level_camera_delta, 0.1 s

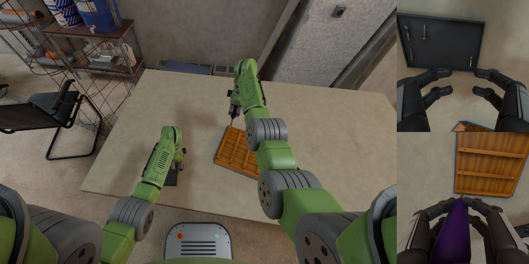R 187 657 564, 0 100 -1, -29 -1 -96, 10, tips 19 -19 145, 18 6 145, -18 7 145, -18 -20 146. L -103 807 353, 3 100 0, -5 0 100, 36, tips 18 26 130, 18 -26 131, -18 -26 131, -18 26 131. Base. Head 0 56. Camera 1594, 0 83 56, 100 0 0

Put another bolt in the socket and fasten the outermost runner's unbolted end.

R500499506500500500490t499517492i504474484m504478488r504526489 L500500500t500500500i500500500m500500500r500500500 B500500500
